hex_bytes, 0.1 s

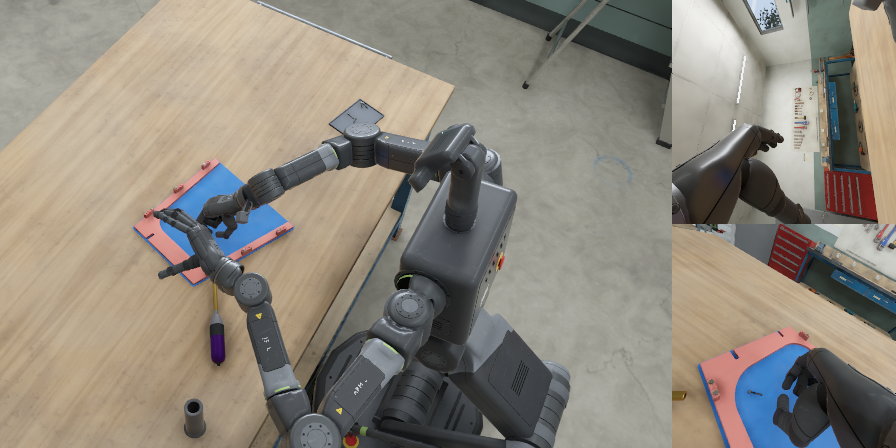R -118 1599 1105, -9 97 -21, -95 -3 31, 0, tips 17 36 106, 18 58 108, 6 44 74, -10 40 66, -21 39 60. L -193 1305 871, -94 33 9, 8 48 -87, 96, tips 15 12 123, 21 -106 124, 4 -107 125, -13 -107 121, -27 -101 104. Base. Camera 1631, 10 80 59, 99 -12 0

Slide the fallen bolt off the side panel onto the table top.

8398007D381D790789FFF800800800800800800800800800800800800800800800800800800800800800000800800800800800800800800800800800800800800800800800800
